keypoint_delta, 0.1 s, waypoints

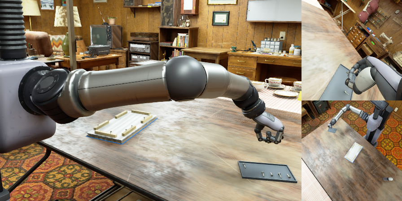R 352 354 789, 6 98 18, 95 0 -31, 0, tips 14 33 90, 16 45 91, 6 37 59, -8 34 52. Base. Camera 438, 0 27 96, 100 -1 0

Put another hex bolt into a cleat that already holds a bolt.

R459488546482504447482504449t500501500i499499500m500500500r500500501 B500499500
